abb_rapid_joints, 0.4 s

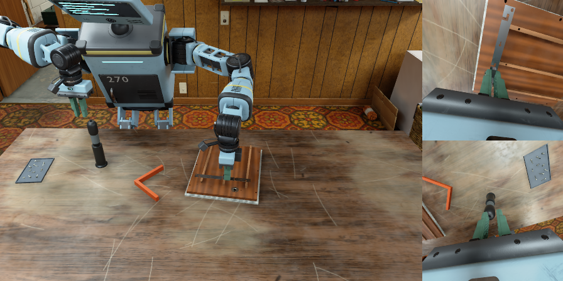R joints 153 25 -110 102 -62 80 78, 473 -90 1012, -1 0 -100, -15 -99 0, 18. L joints 126 48 -111 66 -80 77 -83, 608 433 838, -1 1 -100, -99 15 1, 7. Torso joints 368. Base. Camera 1488 387 1587, -83 -1 -56, -1 100 0
T_ROB_R: MoveAbsJ [152.5,24.8,-109.9,101.9,-61.7,80.3,77.9], vmax, fine, tool0;
T_ROB_R: g_MoveTo 18.4;
T_ROB_L: MoveAbsJ [125.6,48.5,-110.6,65.8,-79.9,77.1,-82.9], vmax, fine, tool0;
T_ROB_L: g_MoveTo 6.8;
Set_torso [367.6];
Set_base [0.0,0.0,0.0];

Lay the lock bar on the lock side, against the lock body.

T_ROB_R: MoveAbsJ [152.6,24.8,-109.9,101.9,-61.7,80.3,78.0], vmax, fine, tool0;
T_ROB_L: MoveAbsJ [125.3,48.3,-110.6,65.5,-79.9,76.8,-83.0], vmax, fine, tool0;
T_ROB_L: g_MoveTo 0.0;
Set_base [-0.1,0.1,0.0];
